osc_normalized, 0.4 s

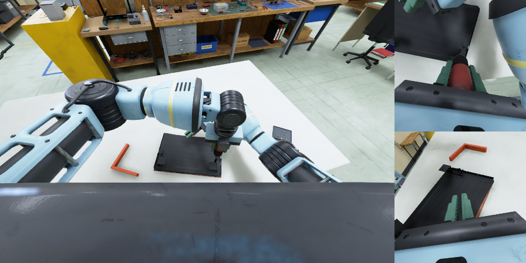R 484 41 844, -42 73 -53, 87 50 0, 9. L 376 -83 916, -2 0 -100, -11 -99 0, 36. Base. Head 0 56. Camera 151 0 1365, 56 0 -83, 0 -100 0

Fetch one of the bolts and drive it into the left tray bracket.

[-0.010, 0.036, -0.183, 0.000, 0.000, 0.000, 0.83, -0.002, 0.001, -0.024, 0.000, 0.000, 0.000, 1.00, 0.000, 0.000, 0.000, 0.000, 0.000]
